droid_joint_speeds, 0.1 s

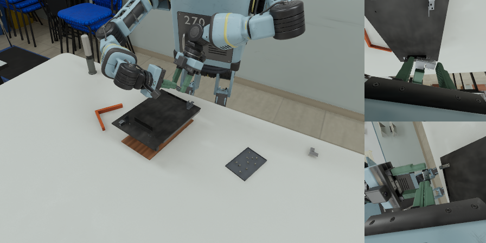R joints 78 20 -68 70 -56 99 -9, 414 -37 241, -70 53 -48, 45 -19 -87, 0. L joints 114 15 -112 123 -127 67 -95, 402 -17 232, 49 -22 -84, 55 83 10, 51. Torso joints 492. Base. Camera 1220 262 826, -71 -22 -67, -32 95 3

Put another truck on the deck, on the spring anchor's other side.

[0.00, 0.00, 0.00, 0.00, 0.00, 0.00, 0.00, 1.00, 0.00, 0.00, 0.00, 0.00, 0.00, 0.00, 0.00, 0.49, 0.000, 0.000, 0.000, 0.00]
